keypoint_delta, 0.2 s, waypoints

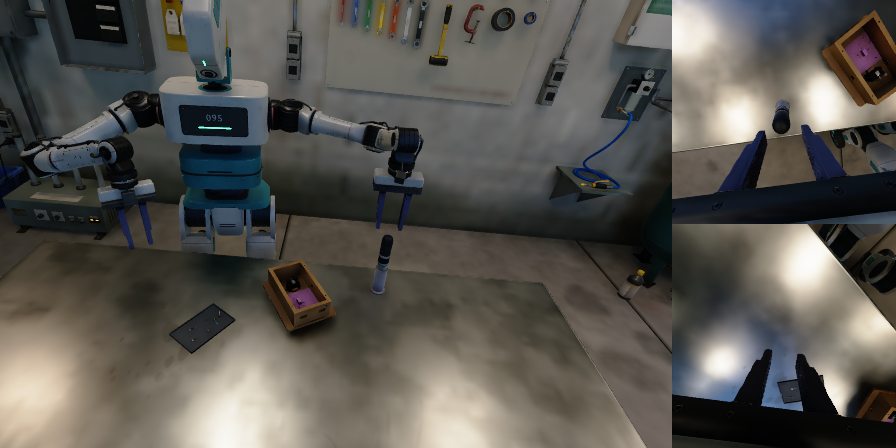R -487 677 844, 12 98 -17, 84 0 54, 37. L 210 597 907, 0 100 0, -100 0 3, 54. Base. Camera 855, 5 56 83, 100 -9 0

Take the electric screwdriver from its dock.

R500500500 L502519500 B500500500
